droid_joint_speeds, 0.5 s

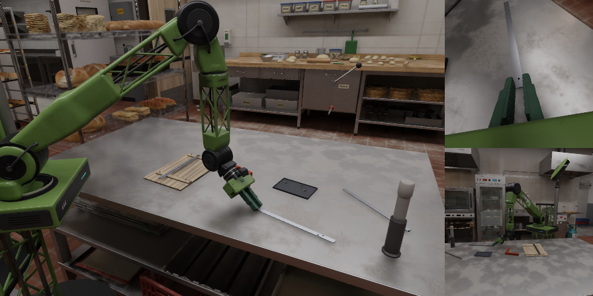R joints -7 54 126 -124 52 -1, 816 -60 6, 53 -59 -61, -74 -67 0, 15. Torso joints 621. Base. Camera 590 -918 601, 11 92 -38, 99 -13 -3

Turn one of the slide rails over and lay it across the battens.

[0.01, -0.03, 0.00, 0.01, -0.06, -0.03, 1.00, 0.001, 0.000, 0.000, 0.000]
